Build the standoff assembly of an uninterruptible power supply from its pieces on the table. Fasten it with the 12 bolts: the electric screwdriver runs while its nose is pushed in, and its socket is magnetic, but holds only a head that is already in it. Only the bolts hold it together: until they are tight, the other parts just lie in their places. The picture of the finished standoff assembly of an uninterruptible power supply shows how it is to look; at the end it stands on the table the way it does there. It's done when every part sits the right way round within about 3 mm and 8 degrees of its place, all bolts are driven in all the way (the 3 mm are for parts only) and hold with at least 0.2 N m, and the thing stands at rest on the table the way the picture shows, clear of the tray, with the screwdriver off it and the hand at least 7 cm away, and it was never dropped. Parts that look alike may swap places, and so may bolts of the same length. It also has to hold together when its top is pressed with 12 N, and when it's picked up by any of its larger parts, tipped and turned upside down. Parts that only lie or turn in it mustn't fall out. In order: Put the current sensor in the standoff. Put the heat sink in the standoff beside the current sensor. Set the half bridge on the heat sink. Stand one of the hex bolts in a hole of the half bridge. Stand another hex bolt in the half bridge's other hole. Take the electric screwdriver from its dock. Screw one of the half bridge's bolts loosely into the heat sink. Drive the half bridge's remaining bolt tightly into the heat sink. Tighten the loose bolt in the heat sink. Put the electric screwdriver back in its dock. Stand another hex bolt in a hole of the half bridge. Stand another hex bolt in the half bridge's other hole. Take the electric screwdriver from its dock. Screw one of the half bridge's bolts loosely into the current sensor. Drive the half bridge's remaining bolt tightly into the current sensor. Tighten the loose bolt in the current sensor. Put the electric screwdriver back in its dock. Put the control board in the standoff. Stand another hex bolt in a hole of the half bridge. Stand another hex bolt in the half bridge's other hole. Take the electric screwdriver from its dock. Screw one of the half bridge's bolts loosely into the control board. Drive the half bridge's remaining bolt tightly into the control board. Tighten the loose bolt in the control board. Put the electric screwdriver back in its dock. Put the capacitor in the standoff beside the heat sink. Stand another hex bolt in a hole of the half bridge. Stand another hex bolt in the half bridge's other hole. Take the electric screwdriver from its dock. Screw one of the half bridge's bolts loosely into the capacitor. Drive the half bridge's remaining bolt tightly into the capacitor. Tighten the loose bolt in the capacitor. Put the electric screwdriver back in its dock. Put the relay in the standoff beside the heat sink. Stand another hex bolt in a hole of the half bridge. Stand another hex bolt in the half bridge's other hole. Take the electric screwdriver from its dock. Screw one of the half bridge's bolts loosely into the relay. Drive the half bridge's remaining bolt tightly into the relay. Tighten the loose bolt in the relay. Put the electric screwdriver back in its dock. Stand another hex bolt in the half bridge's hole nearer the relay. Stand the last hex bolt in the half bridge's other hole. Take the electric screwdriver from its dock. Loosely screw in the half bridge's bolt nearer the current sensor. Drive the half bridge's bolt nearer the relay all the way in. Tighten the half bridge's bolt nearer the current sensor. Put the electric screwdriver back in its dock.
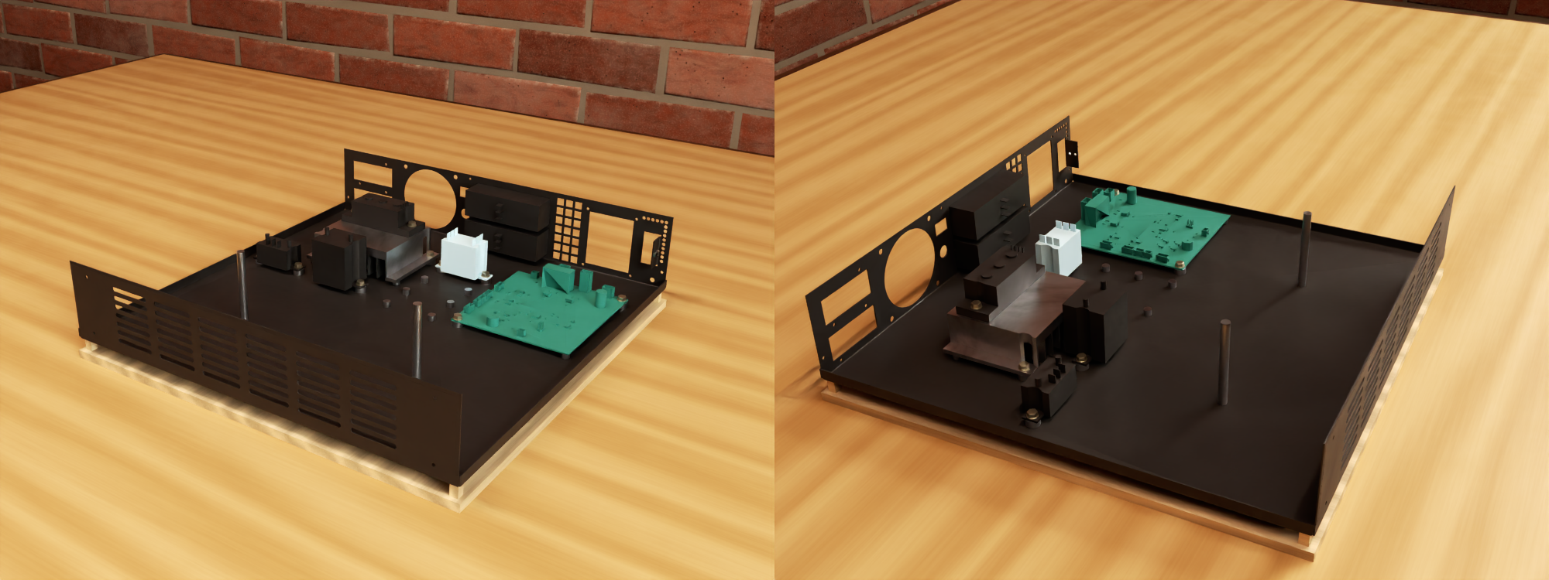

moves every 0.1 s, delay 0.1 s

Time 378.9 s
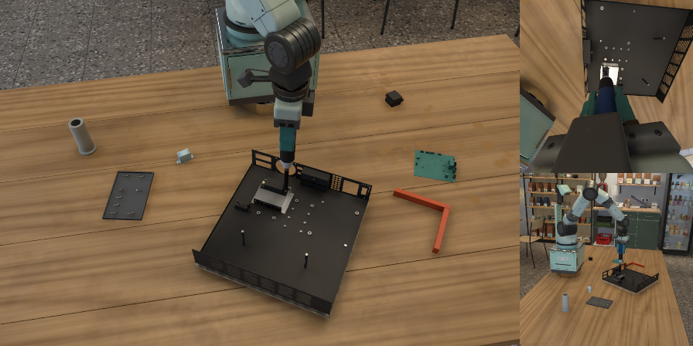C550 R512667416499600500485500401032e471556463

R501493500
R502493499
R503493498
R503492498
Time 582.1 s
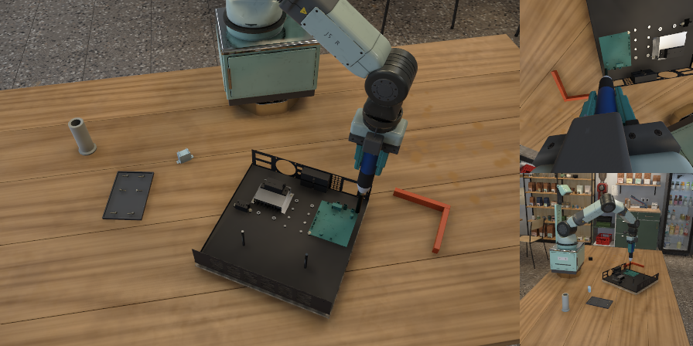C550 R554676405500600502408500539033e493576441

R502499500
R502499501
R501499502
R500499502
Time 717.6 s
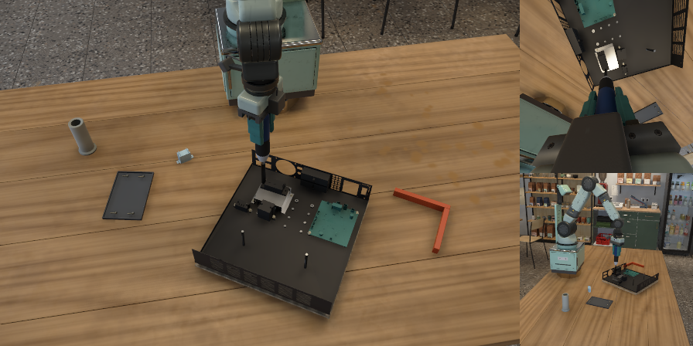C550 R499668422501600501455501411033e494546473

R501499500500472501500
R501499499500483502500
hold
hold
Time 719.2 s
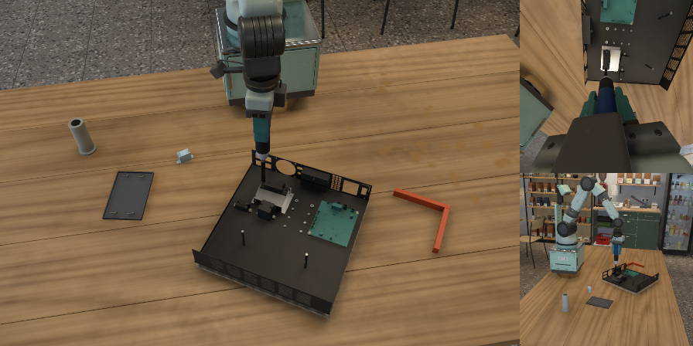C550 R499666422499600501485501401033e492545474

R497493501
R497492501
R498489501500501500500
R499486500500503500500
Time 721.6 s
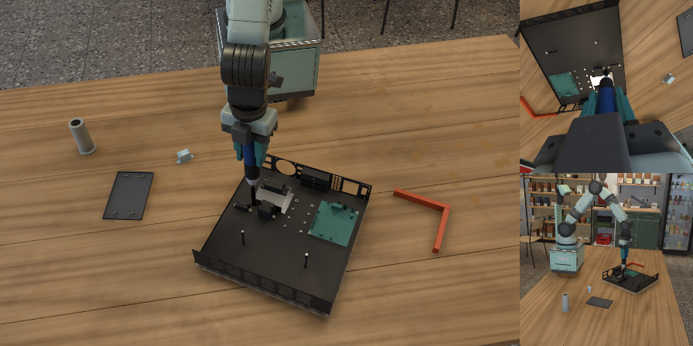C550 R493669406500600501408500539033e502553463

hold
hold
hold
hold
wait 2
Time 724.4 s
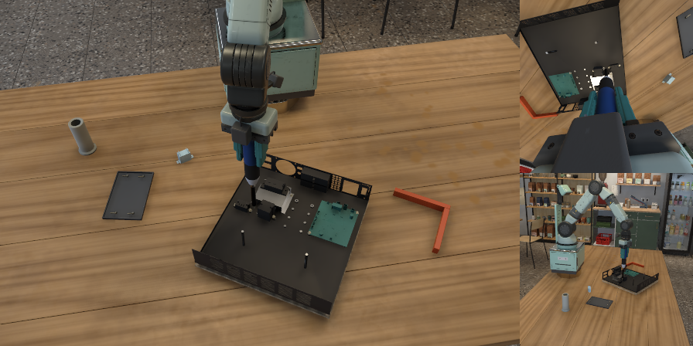C550 R493669406500600501408500539033e502553463

hold
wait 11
R501500500
R502502500
R503503501
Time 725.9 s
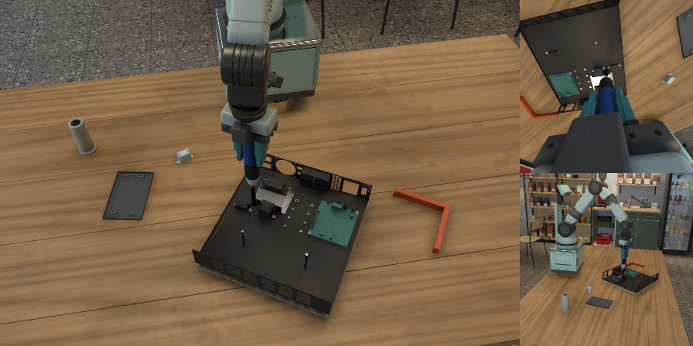C550 R494669406500600501408500539033e502553463

R503503501
R503503500
R503504500
R503503501
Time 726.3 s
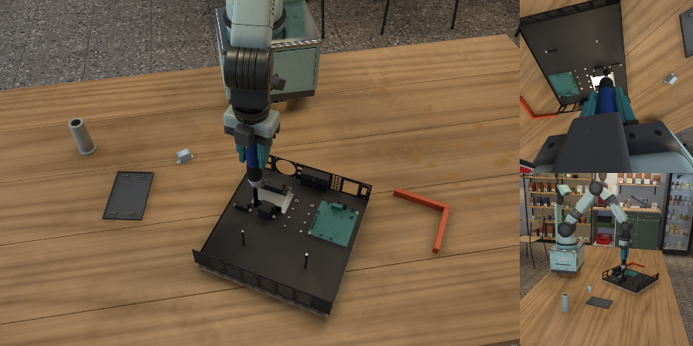C550 R495671406500600501408500539033e502554462

R503502500
hold
R501500499
R501500500
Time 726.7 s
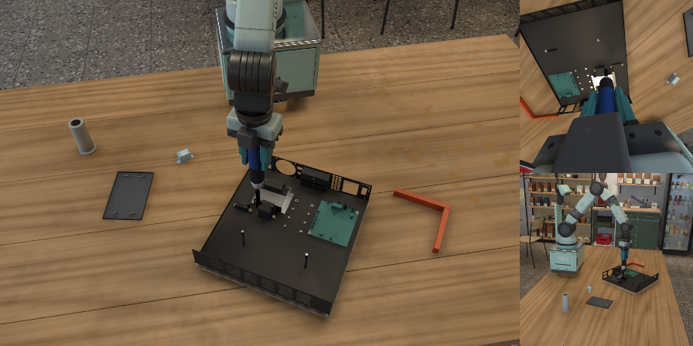C550 R496672406500600501408500539033e503554461

R500501500
R500502500
R500502500
R500501500
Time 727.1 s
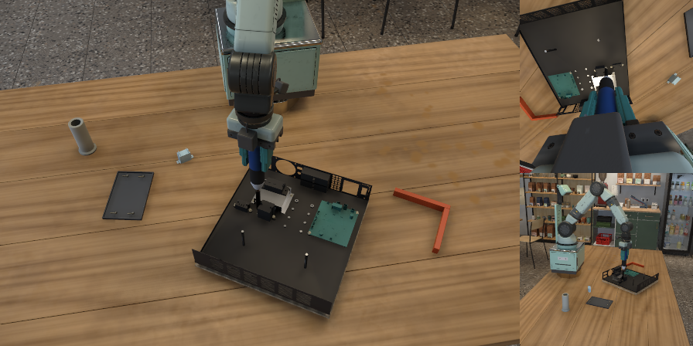C550 R496673406500600501408500539033e503555461

R500501500
R500501500
hold
hold
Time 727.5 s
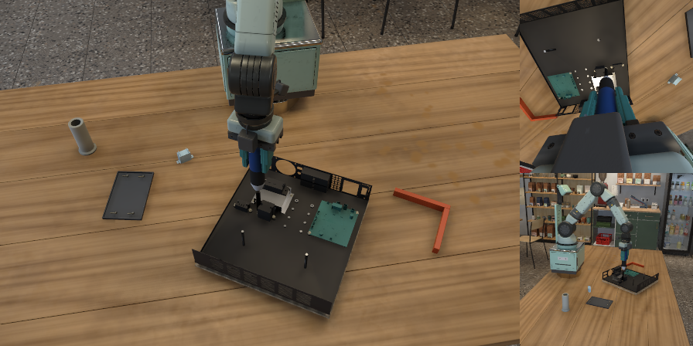C550 R496674406500600501408500539033e503555460

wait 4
R500499499
R499499499
R499499499
hold
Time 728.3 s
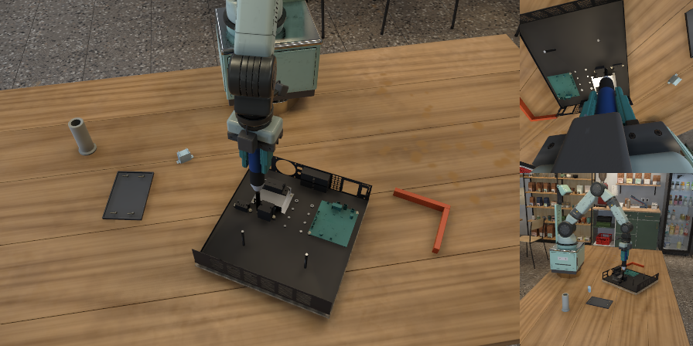C550 R496674406500600501408500539033e503555460

hold
hold
R500500500
R500502500
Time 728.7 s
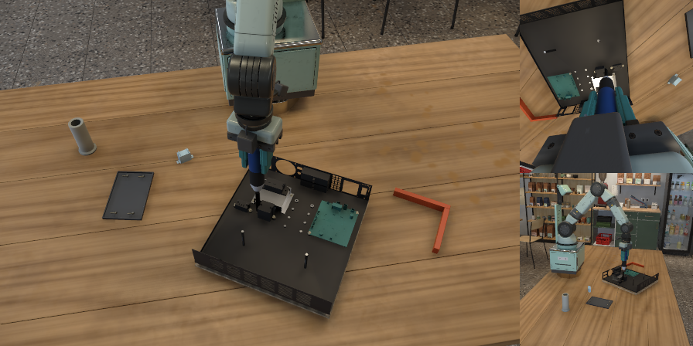C550 R496674406500600501408500539033e503555460

R500502500
R500501500
R500499500
hold
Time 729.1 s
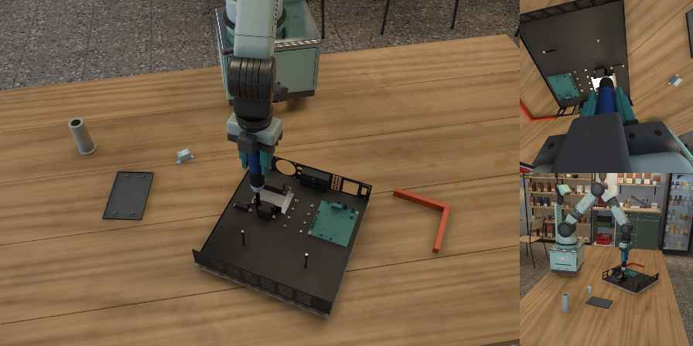C550 R496675406500600501408500539033e503556459

hold
hold
hold
hold
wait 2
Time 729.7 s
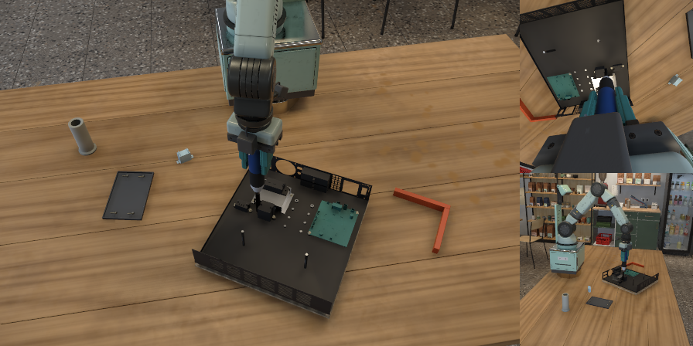C550 R496675406500600501408500539033e503556459

R500500500
R500501500
R501501500
R502502500
R501502499
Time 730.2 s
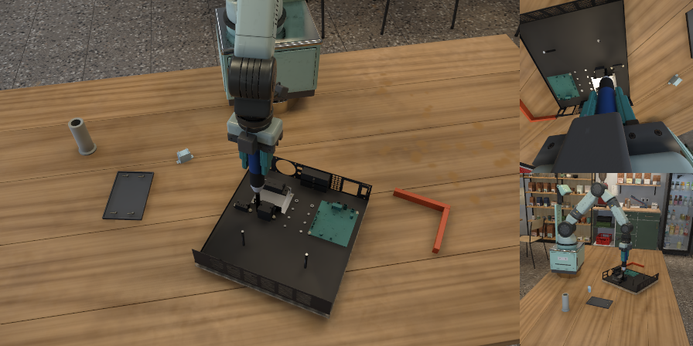C550 R496675406500600501408499539033e503556459

R500501498
R499501499
R498501500
R498501501
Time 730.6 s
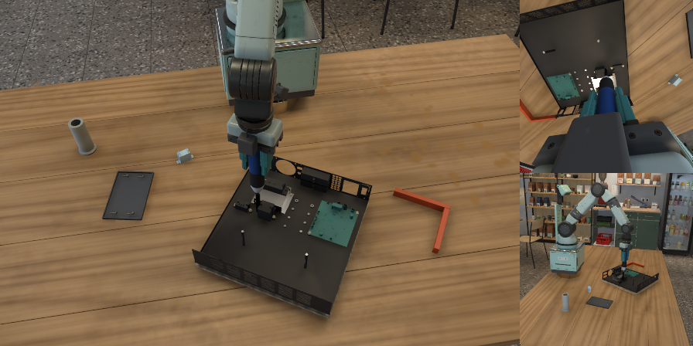C550 R496675405500600502408499539033e503556459

R498501502
R499501502
R500501503
R501502503
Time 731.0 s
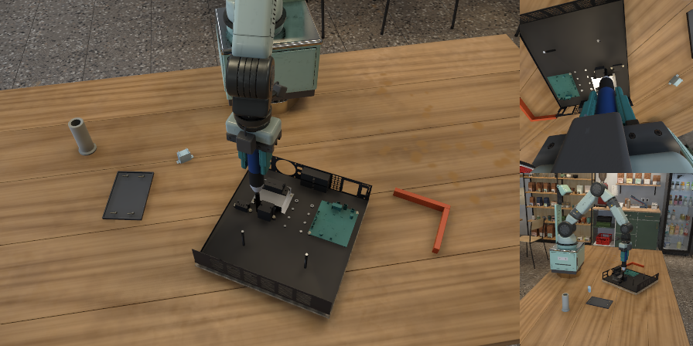C550 R496675406501600501408500539033e502555459

R502502502
R503501500
R503501499
R502502498
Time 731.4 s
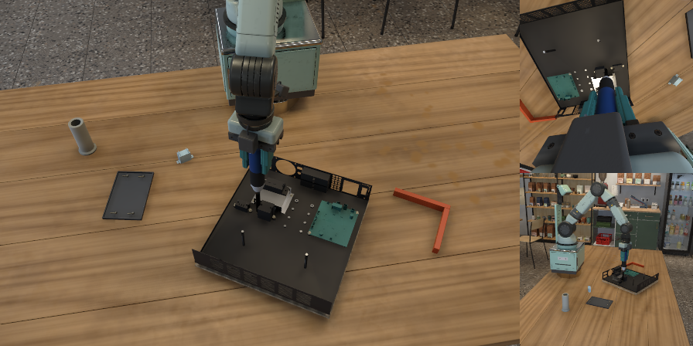C550 R496675406499600501408499539033e503555460

R501501498
R499501498
R498501498
R499501499
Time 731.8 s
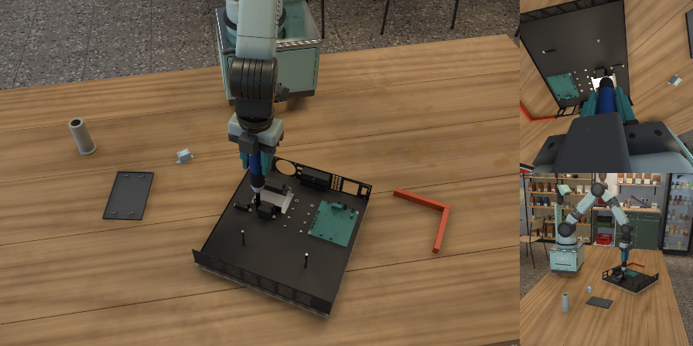C550 R496675405500600502408499539033e503556459

R500501501
hold
R500500501
hold
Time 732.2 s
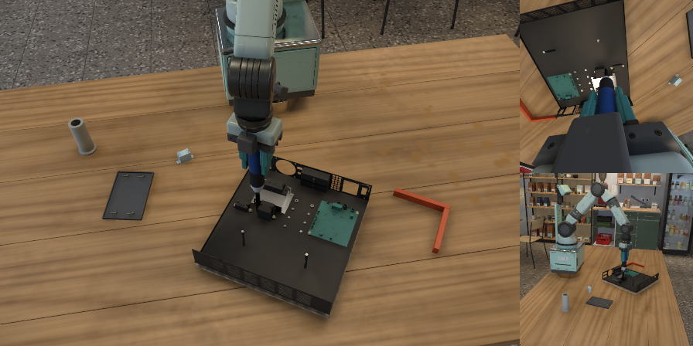C550 R496675406500600501408500539033e503556459

hold
R500500500
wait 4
R500501500
R500503500
R500504500
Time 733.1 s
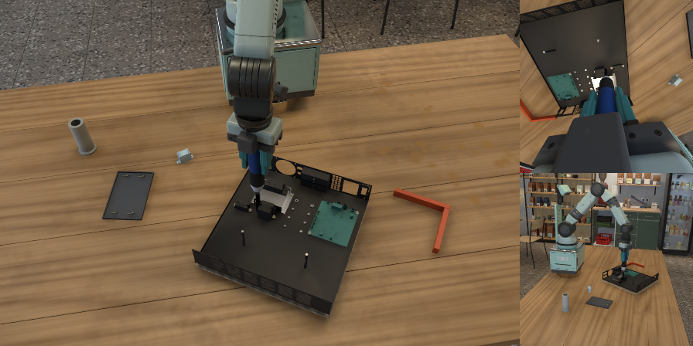C550 R496675406500600501408500539033e503556459

hold
R500503500
hold
hold
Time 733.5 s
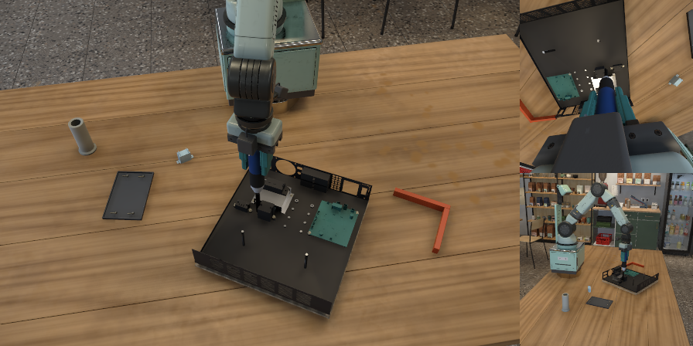C550 R496675406500600501408500539033e503556459

hold
hold
hold
hold
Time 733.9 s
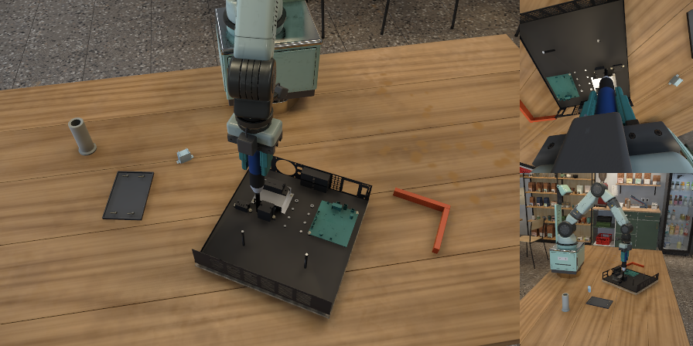C550 R496676406500600501408500539033e503556459

hold
hold
R500500500
R500499500
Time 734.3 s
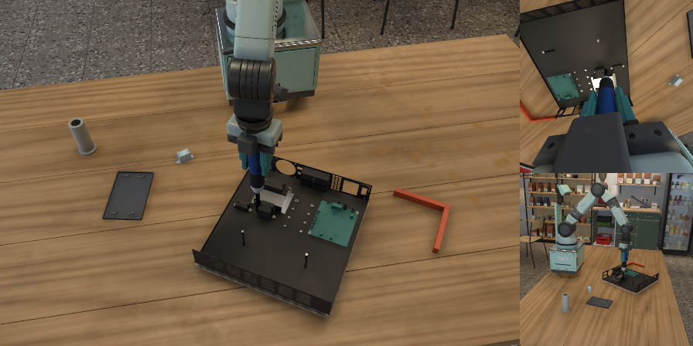C550 R496676406500600501408500539033e503556459

R500499500
hold
hold
hold
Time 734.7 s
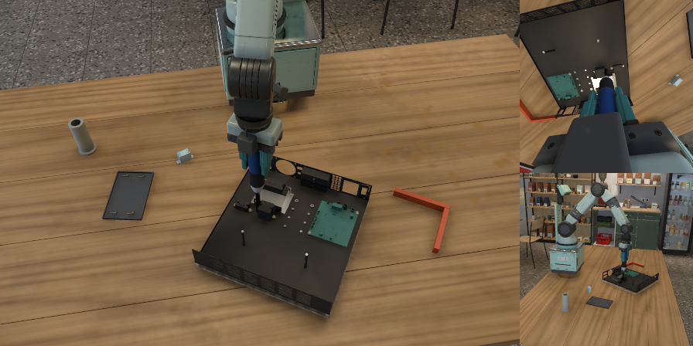C550 R496675406500600501408500539033e503556459

hold
R500500500
R500503500
R500505500
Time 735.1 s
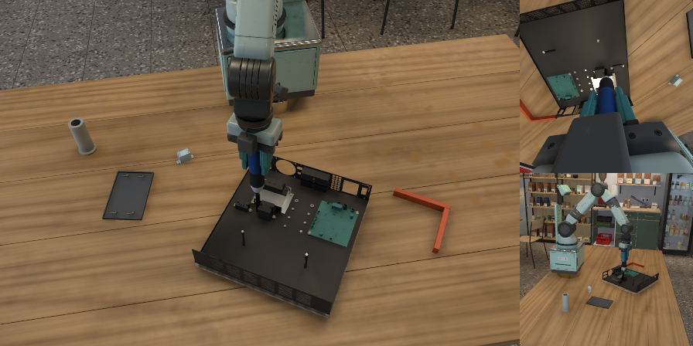C550 R496675406500600501408500539033e503556459

R500505500
hold
hold
hold
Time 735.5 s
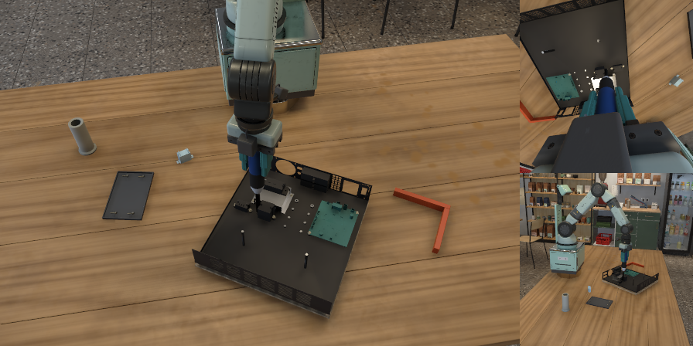C550 R496676406500600502408500539033e503556459

hold
hold
R500504500
hold
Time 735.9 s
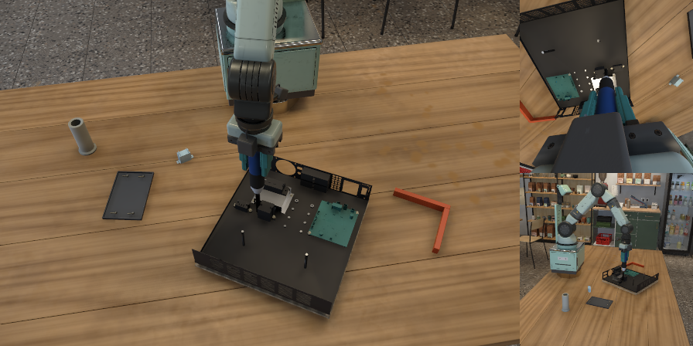C550 R496676406500600502408500539033e503556459

hold
hold
hold
R500504501
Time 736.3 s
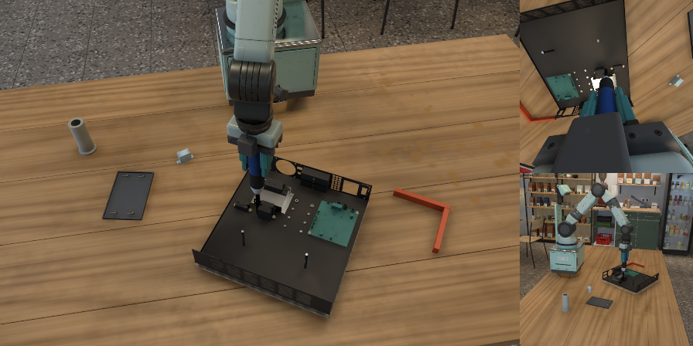C550 R496676405500600502408500539033e503557458

hold
hold
hold
hold
